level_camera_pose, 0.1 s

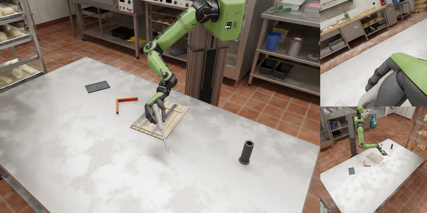R -16 697 840, 21 60 -77, -97 4 -23, 21, tips 17 16 124, 24 51 125, 8 54 125, -10 43 57. Base. Camera 845, 0 59 81, 100 0 0
R496674460521560423403504477021t500500500i500500500m500500500r500500500 B500500500

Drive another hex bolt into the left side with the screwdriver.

R498673460514569429402497479006t500521496i498496499m497487493r500500499
